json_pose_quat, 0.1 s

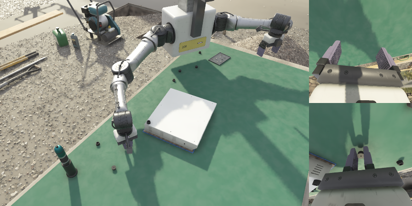R 563 -643 29, 0 0 -100, 3 -100 0, 18. L 449 261 232, -1 -1 -100, 6 100 -1, 94. Base. Camera 1149 -766 878, -65 29 -70, 42 91 -1
{"right": {"position": [0.563, -0.643, 0.029], "rotation": [0.002, -1.000, -0.014, 0.001], "gripper": 0.018}, "left": {"position": [0.449, 0.261, 0.232], "rotation": [0.005, -0.030, -1.000, 0.004], "gripper": 0.094}, "base": [0.000, 0.000, 0.000]}

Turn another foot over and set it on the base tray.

{"right": {"position": [0.562, -0.637, 0.051], "rotation": [0.011, -1.000, -0.014, -0.001], "gripper": 0.000}, "left": {"position": [0.450, 0.254, 0.234], "rotation": [0.015, -0.089, -0.996, 0.017], "gripper": 0.083}}
